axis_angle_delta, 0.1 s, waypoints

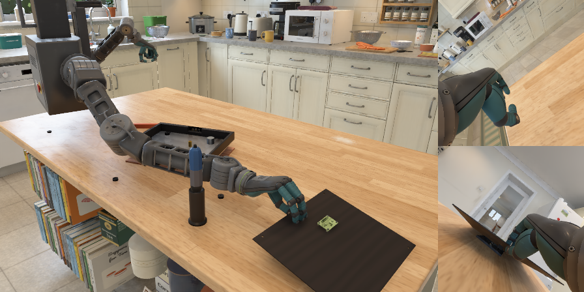R 297 -1057 53, 18 -75 -63, 21 -60 77, 0, tips 16 41 123, 21 55 125, 5 56 125, -13 53 123. L 510 331 194, 0 0 -100, -99 -17 0, 16, tips 17 -25 107, 17 -68 107, 6 -43 74, -10 -41 66. Base. Camera -241 -1556 521, 50 78 -38, 84 -54 -1

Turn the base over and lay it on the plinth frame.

right position: 0.1 0.0 -0.6; rotation: 0.83 0.38 -0.40 0.4; thumb: 0.3 2.9 -1.5; index: -0.2 -1.9 -0.9; middle: 0.0 -0.6 -0.3; ring: 0.1 -0.2 0.0
left position: -0.1 0.0 0.0; rotation: 0.60 -0.79 0.11 0.1; gripper: 1.6; thumb: 0.0 0.0 0.0; index: 0.0 0.0 0.0; middle: 0.0 0.0 -0.1; ring: 0.0 0.0 0.0
base: 0.0 0.0 0.0
